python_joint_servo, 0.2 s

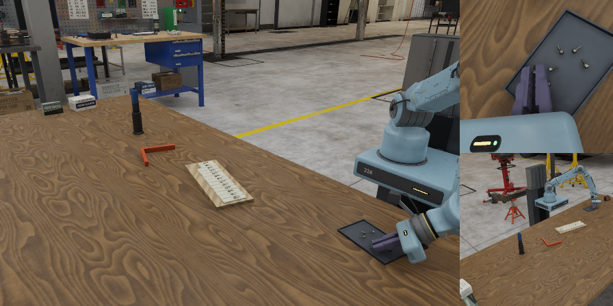R joints -45 56 -10 100 -81 62 -49, 564 204 17, 48 -66 -59, -81 -59 0, 6. Torso joints 456. Base. Camera 1273 510 551, -58 -71 -40, -77 63 0
arm.servo_j([-0.791, 0.974, -0.168, 1.739, -1.420, 1.078, -0.859])
arm.gripper.move(0.006)
torso.move(0.456)
base.move(0.000, 0.000, 0.000)

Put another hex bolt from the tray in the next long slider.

arm.servo_j([-0.788, 0.956, -0.167, 1.746, -1.417, 1.077, -0.869])
arm.gripper.move(0.003)
